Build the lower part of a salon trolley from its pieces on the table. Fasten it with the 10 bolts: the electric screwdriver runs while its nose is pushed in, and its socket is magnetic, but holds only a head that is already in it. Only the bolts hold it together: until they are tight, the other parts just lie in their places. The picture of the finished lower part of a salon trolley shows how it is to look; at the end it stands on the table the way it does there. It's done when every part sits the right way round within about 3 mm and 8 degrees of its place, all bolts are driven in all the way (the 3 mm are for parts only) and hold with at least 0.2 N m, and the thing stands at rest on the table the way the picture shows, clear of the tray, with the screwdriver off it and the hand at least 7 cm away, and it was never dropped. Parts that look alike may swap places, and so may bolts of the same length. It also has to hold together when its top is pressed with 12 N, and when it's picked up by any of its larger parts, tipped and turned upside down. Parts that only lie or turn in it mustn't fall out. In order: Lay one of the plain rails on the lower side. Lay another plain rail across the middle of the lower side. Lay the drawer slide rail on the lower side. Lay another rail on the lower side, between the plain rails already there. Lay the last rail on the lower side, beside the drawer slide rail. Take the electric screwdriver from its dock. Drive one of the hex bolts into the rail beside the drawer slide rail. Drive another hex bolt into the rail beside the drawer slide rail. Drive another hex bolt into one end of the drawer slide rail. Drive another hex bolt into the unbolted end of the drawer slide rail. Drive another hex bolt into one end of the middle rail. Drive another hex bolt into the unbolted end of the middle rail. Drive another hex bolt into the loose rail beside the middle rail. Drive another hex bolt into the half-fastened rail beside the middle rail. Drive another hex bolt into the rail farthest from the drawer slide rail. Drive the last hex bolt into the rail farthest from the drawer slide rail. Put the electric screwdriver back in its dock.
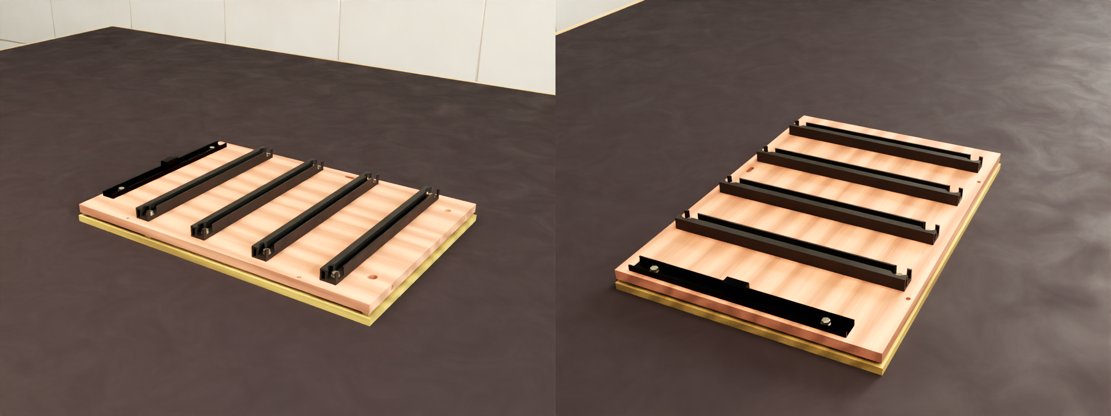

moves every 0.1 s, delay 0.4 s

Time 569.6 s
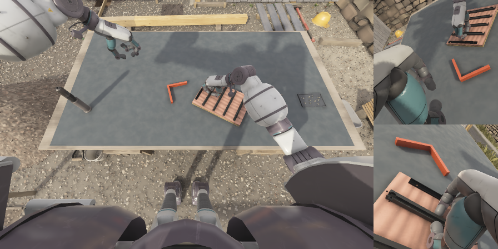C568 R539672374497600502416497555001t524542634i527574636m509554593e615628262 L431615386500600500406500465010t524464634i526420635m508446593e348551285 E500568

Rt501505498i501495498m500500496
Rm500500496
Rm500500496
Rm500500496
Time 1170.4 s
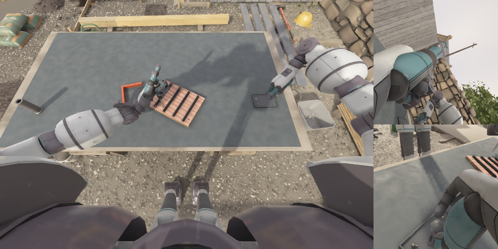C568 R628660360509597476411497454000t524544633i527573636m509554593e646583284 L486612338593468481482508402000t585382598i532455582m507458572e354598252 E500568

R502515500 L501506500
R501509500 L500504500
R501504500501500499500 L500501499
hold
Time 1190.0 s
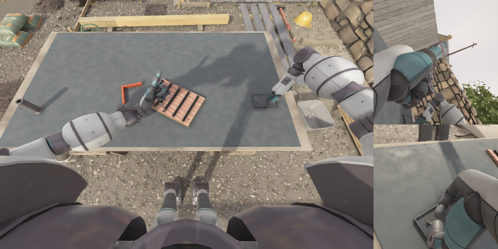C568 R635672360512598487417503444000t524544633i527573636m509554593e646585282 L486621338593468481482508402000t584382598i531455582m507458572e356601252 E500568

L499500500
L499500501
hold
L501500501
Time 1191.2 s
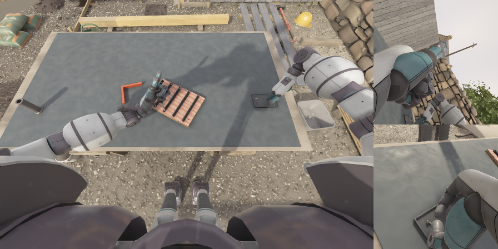C568 R635672360512598487417503444000t524544633i527573636m509554593e646585282 L486621338593467481482508402000t584382598i531455582m507458572e356601252 E500568

hold
hold
hold
hold
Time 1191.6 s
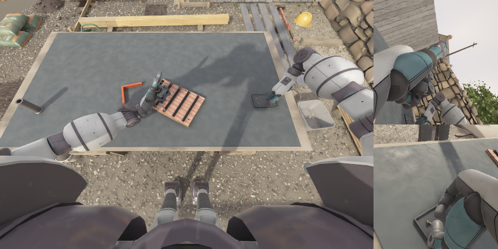C568 R635672360512598487417503444000t524544633i527573636m509554593e646585282 L486622337593468481482508402000t584382598i531455582m507458572e356601253 E500568

hold
hold
hold
hold
hold
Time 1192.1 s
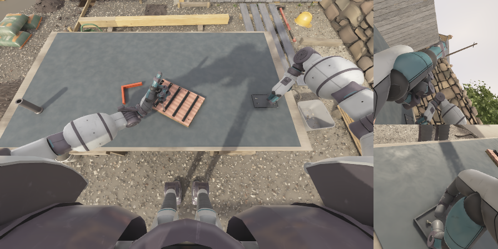C568 R635672360512598487417503444000t524544633i527573636m509554593e646585282 L486622337593468481482508402000t584382598i531455582m507458572e356601252 E500568

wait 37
L500501500
L500502500
L500503500500500501500
L501503500
hold
L500503501
L500503501
L500503500
hold
hold
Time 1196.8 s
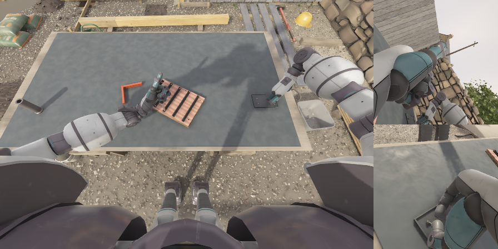C568 R635672360512598487417503444000t524544633i527573636m509554593e646585282 L486622337593469481482508402000t585382598i531455582m507458572e356601253 E500568

hold
hold
hold
hold
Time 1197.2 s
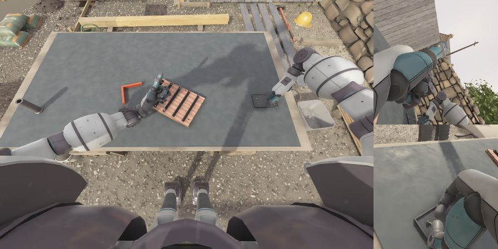C568 R635672360512598487417503444000t524544633i527573636m509554593e646585282 L486623337593470481482508402000t585382598i531455582m507458572e356601253 E500568

L499503501
L499504501
hold
hold
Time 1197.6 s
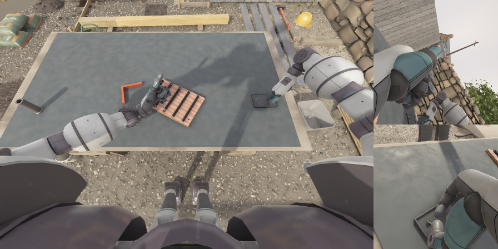C568 R635672360512598487417503444000t524544633i527573636m509554593e646585282 L486623337593470481482508402000t585382598i531455582m507458572e356601253 E500568

L499503500
hold
hold
L499503501
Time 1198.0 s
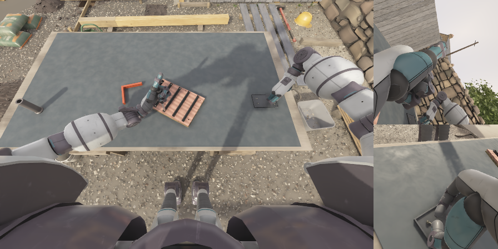C568 R635672360512598487417503444000t524544633i527573636m509554593e646585282 L486623338593470481482508402000t585382598i531455582m507458572e356601253 E500568

hold
L500504500
hold
L499503501
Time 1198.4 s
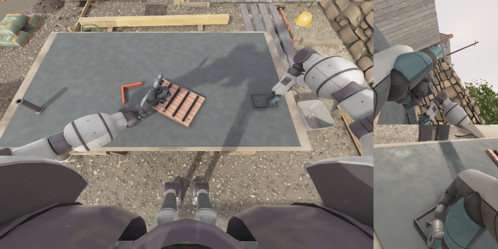C568 R635672360512598487417503444000t524544633i527573636m509554593e646585282 L486623337593470481482508402000t585382598i531455582m507458572e356601253 E500568

hold
L499503501
hold
L499504500
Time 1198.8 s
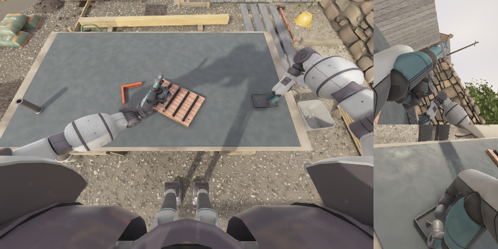C568 R635672360512598487417503444000t524544633i527573636m509554593e646585282 L487624337593470481482508402000t585382598i531455582m507458572e357601253 E500568

hold
hold
R501503497500498500500
R501506494500497500500
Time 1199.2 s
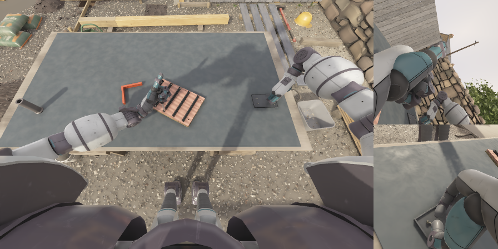C568 R635672360512598487417503444000t524544633i527573636m509554593e646585282 L487624338593470481482508402000t585382598i531455582m507458572e357601253 E500568

R501508495
R500508499500499500500
R500508500 L499504501
R499507501
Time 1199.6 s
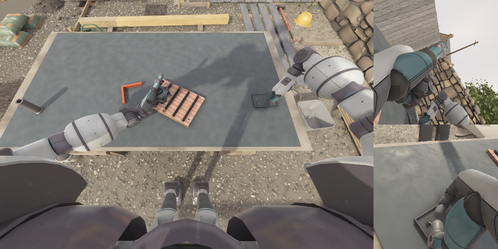C568 R635673359512598487418503443000t524544633i527573636m509554593e646585281 L486624337593470481482508402000t585382598i531455582m507458572e357602253 E500568

R499505501
R499503501
R500504500
hold
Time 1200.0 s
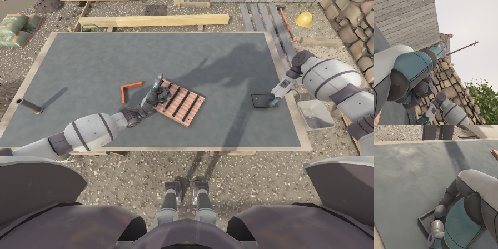C568 R635676358512598487419503442000t524544633i527573636m509554593e645586282 L486624337593470481482508402000t585382598i531455582m507458572e357602253 E500568

hold
Ri500501501 L500504501
Rt500503501i500497501
Rt500505500i500496500
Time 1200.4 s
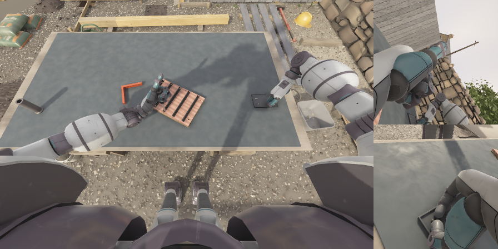C568 R635677359512598487419502442000t524544633i527572635m509554593e644587283 L487624338593470481482508402000t585382598i531455582m507458572e357602253 E500568

Ri500495500
Rt500504500i501495500
L499503501
Rt500503501
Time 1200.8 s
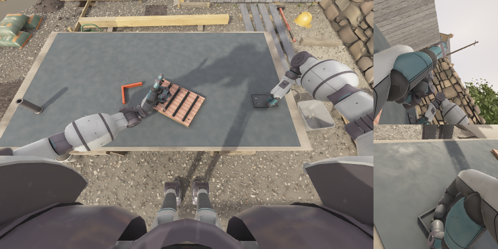C568 R635677359512598487419502442000t524544633i527572635m509554593e644587283 L487624338594470480482508402000t585382598i531455582m507458572e357602253 E500568

Rt500500499m500500499
Rt500502499i500497499m500500497
Ri500497498m500499496
Rm500500496
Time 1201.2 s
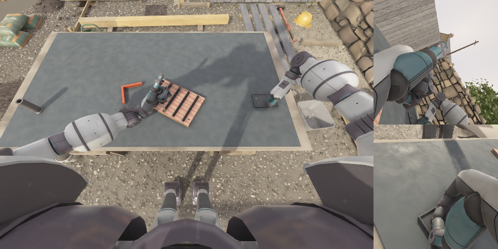C568 R635677359512598487419503442000t524549633i528566635m509554593e644587282 L487624337594471480482508402000t585382598i531455582m507458572e357602253 E500568

Rt501503499m500500496
Rm500500496
Rm500500496
Rm500500496
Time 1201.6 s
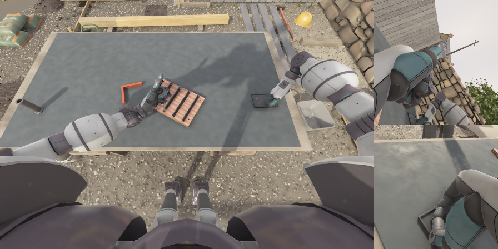C568 R635677359512598487419503442000t524549633i528565635m509554590e645587282 L487624337593470480482508402000t585382598i531455582m507458572e357602253 E500568

Rm500500496
Rm500500496 L499504501
hold
Rm500501498
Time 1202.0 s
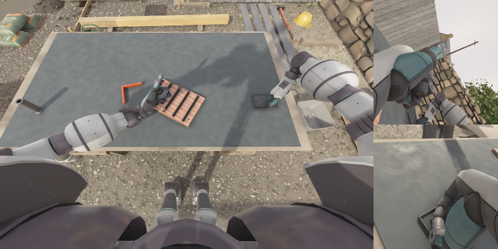C568 R635677359512598488419503442000t524549632i528565635m509554584e645587282 L487624337593470480482508402000t585382598i531455582m507458572e357602253 E500568

Rm500502498
hold
hold
hold
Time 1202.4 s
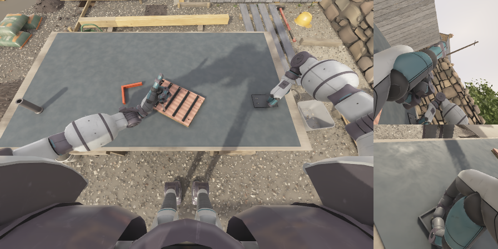C568 R635677359512598488419503442000t524549632i528565635m509555579e645587282 L486624337593470480482508402000t585382598i531455582m507458572e357602253 E500568

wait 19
R500502500 L499502501
R500501500 L498501502
R500500500 L498500503500499498500
R500499500 L499499503500497498500
R500498500 L499499502500496499500
R500497500i501497499 L499499502500496499500
R500497500 L498498503500496499500
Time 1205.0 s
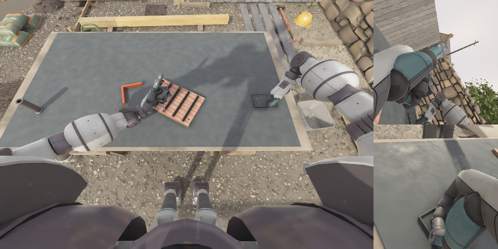C568 R635677358513598487419503442000t524549632i528566635m509556578e645587282 L486624338593470481482508402000t585382598i531455582m507458573e357601253 E500568

R500497500 L499498502500497499500
R500496500 L500498501501497500500
R500496499 L501498500501497501500
R500497499 L502498500501497501500
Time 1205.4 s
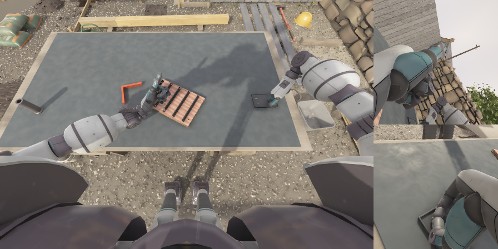C568 R635676358513598488419503442000t524549633i528565635m509556578e645586281 L486623339594469486488508401000t584382598i531455582m507458572e357603249 E500568

R500498499 L502498501
L502499502
L501499501500501502500
L500500499500502502500
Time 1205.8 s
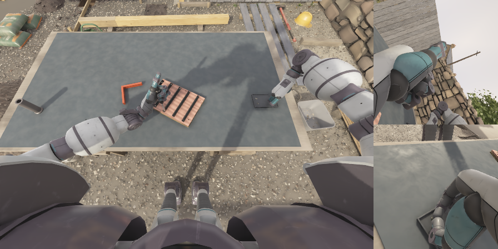C568 R635674358513598487419503442000t524549633i528565635m509556578e646585281 L486622339594468490492508401000t584382598i531455582m507458572e358605247 E500568

L499499498501502501500
L499501498501502501500
hold
L500500500
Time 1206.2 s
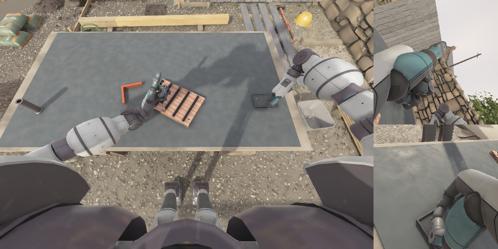C568 R635673358512598487419503442000t525549633i528565635m509556578e646585281 L486622340594468490493508401000t584382598i531455582m507458572e358605248 E500568

hold
hold
hold
hold
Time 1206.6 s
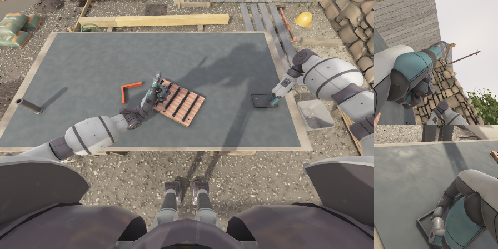C568 R635673358512598487419503442000t525549633i528565635m509556578e646585281 L486622339594468489491508401000t584382598i531455582m507458572e358604248 E500568

hold
hold
hold
hold
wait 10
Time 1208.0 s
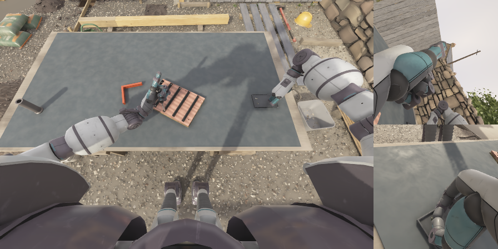C568 R635673358512598487419503442000t524549633i528565635m509556578e646585281 L486622339594468488491508401000t584382598i531455582m507458572e358604248 E500568

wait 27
R500497500 L500498500
R501494500 L500496500
R499489501499501500500 L500492500
R496484502498502500500 L500489500
R489482505497505499500 L501486501501500500500
R482482509495508499500 L502484503500499499500
R475485512492511499500 L503482507500499498500
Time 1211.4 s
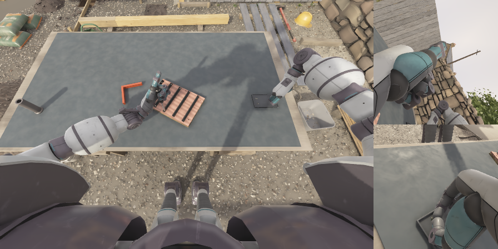C568 R636672358513598487419503442000t525549633i528565635m509556578e646585281 L486621339594468488491508401000t584382598i531455582m507458572e357604248 E500568

R471487513491514498500 L505481511500499497500
R468491513490515497500 L507482514501499496500
R469491513490515497500e486503517 L508482515501498495500
R469490514490516498500 L508482515501498494500
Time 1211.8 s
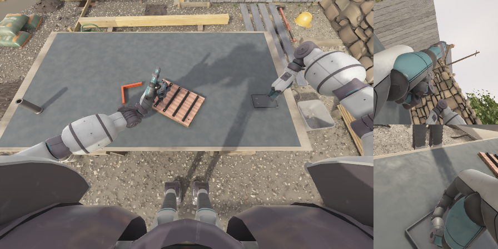C568 R628663362512597478413500451000t525549633i528565635m509556578e644584285 L487614341593466489491508401000t584382598i531455582m507458572e357603249 E500568

R469490514491516498500 L509483515500498494500
R469490514491515498500 L508482516500497494500
R468491513490515498500 L508482516501497494500
R468492512490516498500 L508482515501498494500
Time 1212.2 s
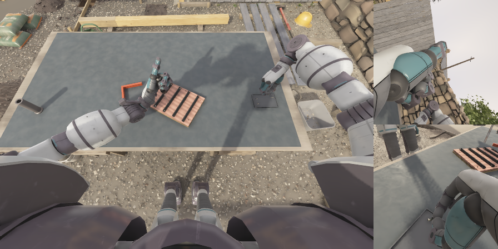C568 R615659366509592462404498472000t525549633i528565635m509556578e638586292 L490606346591459490494510401000t584382598i531455582m507458572e361607252 E500568

R468492513491516497500 L508481515500498494500
R469493513491516497500e488501509 L508480514500498494500
R468494513491515498500 L508481514500497494500
R468493513491515498500 L508480515501497494500
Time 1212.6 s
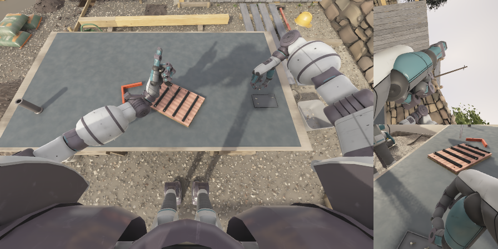C568 R601654371502585447400500495000t524549633i528565635m509556578e631588297 L493598354586450493498512401000t584382598i531455582m507458572e368613255 E500568

R468495512491516498500 L510482516500498494500
R470494513491516498500 L510480517501498494500
R472493513491516498500 L510482516501498494500
R472493513491516498500 L510483516500498494500
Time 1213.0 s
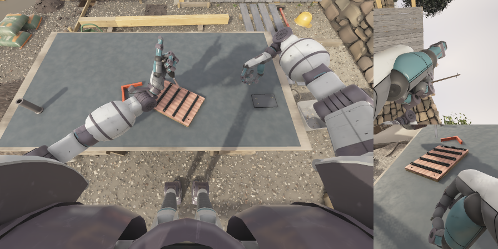C568 R588652376494578438401504515000t524549633i528565635m509556578e627589301 L496591360582443495502512401000t584382598i531455582m507458572e373617258 E500568

R471494512491515498500e495503503 L510481516500497494500
R470495512491515497500 L510480516500497494500
R470495512491516497500 L510482515500498494500
R470494512491516498500 L510482515500498494500
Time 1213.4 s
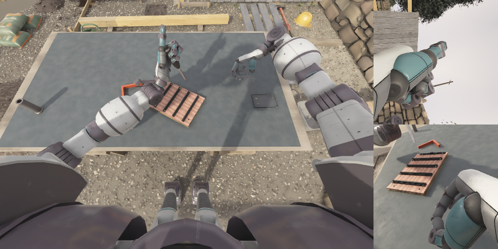C568 R573648382480568429409513539000t524549633i528565635m509556578e621592304 L500582368576435496506513401000t584382598i531455582m507458572e384624264 E500568

R470494511491516498500 L509482515501498494500
R470494511491516498500 L509481515501498494500
R470494512491516498500 L508482516500497494500
R473496511491515498500e499502500 L507484515500497494500
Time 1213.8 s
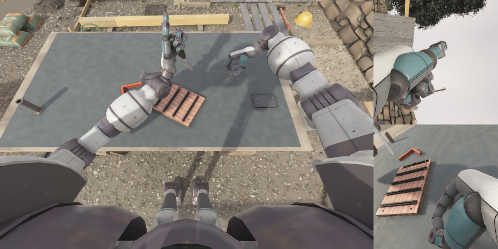C568 R560645387466559426420523555000t524549633i528565635m509556578e619593305 L504574374570428498510513401000t584382598i531455582m507458572e395628268 E500568

R475496510493513498500 L506485513500498495500
R482497507495510498500 L505488509500499497500
R488498504497506499500 L504492505500499498500
R495500501499503500500 L501495502
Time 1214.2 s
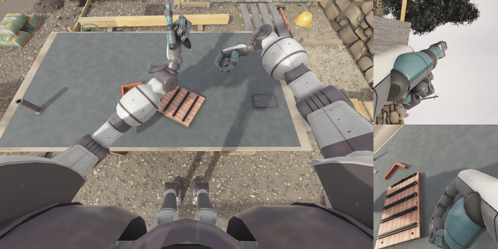C568 R548643392453550428433534567000t524549633i528565635m509556578e617595305 L506567380564423499514513402000t584382598i531455582m507458572e403630272 E500568

hold
L500499500
R500499500
hold
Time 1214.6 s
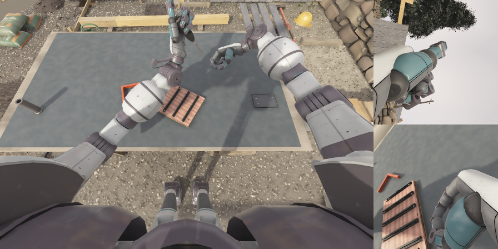C568 R540642394446546430443540571000t524549633i528565635m509556578e616595305 L508563384560420500516513402000t584382598i531455582m507458572e411632276 E500568

hold
L500499500500500499500
hold
hold
hold
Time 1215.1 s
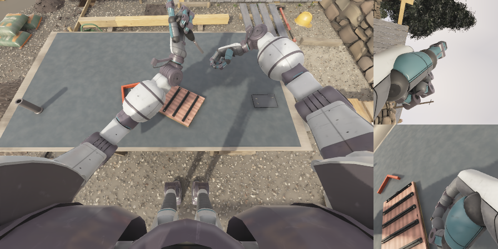C568 R540641394445547431443540572000t524549633i528565635m509556578e616595305 L508563384560420500516512402000t584382598i531455582m507458572e411632276 E500568

hold
hold
hold
hold
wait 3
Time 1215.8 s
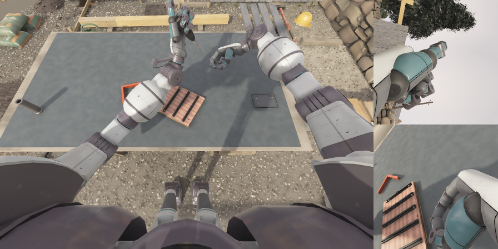C568 R540641394445547431443540572000t525549633i528565635m509556578e616595305 L508563384559419500516512402000t584382598i531455582m507458572e411632276 E500568

hold
hold
hold
hold
hold
Rt501504498
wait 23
Ri500498499
hold
hold
hold
hold
hold
hold
hold
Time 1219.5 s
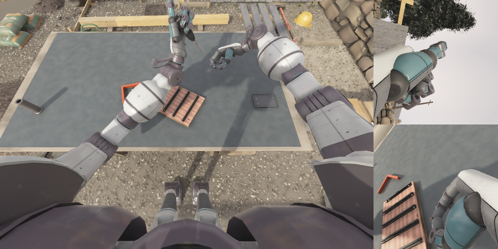C568 R540641394445547431443540572000t525549633i528565635m509556578e616595305 L508563384559419500516512402000t584382598i531455582m507458572e411632276 E500568

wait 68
L501500500
L504504500
L507509501500501501500
L512517502501502501500
R500500500 L517523503502502500500
L522530502502502500500
L523533501502502500500
L521531501501502500500
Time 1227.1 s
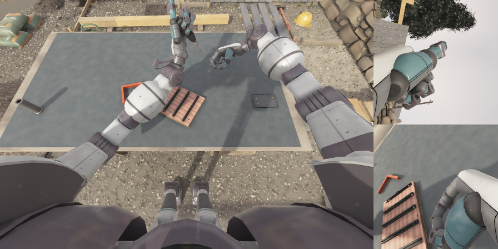C568 R540641394445547431443540572000t525549633i528565635m509556578e616595305 L510565384559419500516512402000t584382598i531455582m507458572e412632276 E500568

L518526503501502501500
L514518503
L510512501
L507507500
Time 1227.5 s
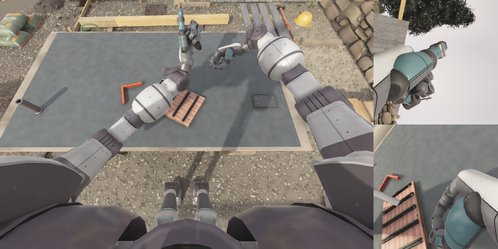C568 R540642394445547431443540572000t525549633i528565635m509556578e616595305 L518577385559419496513514402000t584382598i531455582m507458572e417632280 E500568

L504503500
L502500500
hold
hold
